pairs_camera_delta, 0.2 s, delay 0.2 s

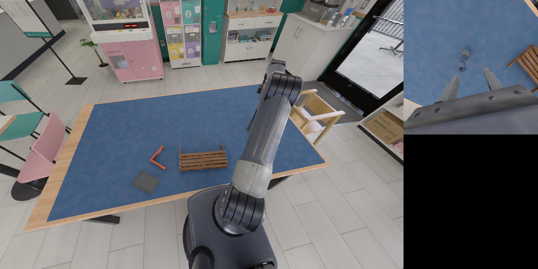R 363 -188 835, 0 61 80, -42 72 -55, 58. Base. Camera 836, 0 -60 -80

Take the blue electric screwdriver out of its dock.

position x=+17 y=-8 z=+26 rotation rx=+0.4 ry=-2.6 rz=-3.4 | base forward=+0 left=+0 turn_left=+0.0
